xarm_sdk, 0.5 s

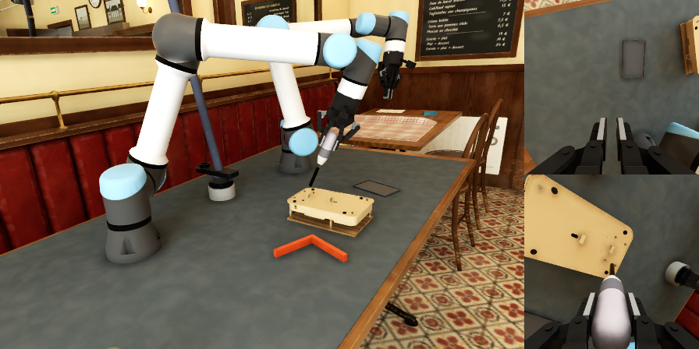R 418 68 1000, -37 -8 -92, -82 -43 37, 33. L 428 538 1092, -1 -26 -97, -29 -93 25, 11. Camera 913 -887 1257, -59 74 -32, 79 61 -6
right.set_servo_cartesian([418.1, 67.6, 1000.0, 158.1, 5.4, -64.5])
right.set_gripper_position(330)
left.set_servo_cartesian([428.2, 538.0, 1092.0, 165.7, -3.9, -16.1])
left.set_gripper_position(111)

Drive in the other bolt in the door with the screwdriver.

right.set_servo_cartesian([431.1, 99.0, 998.2, 155.6, -6.3, -62.1])
right.set_gripper_position(233)
left.set_servo_cartesian([428.2, 538.0, 1092.0, 165.6, -3.9, -16.1])
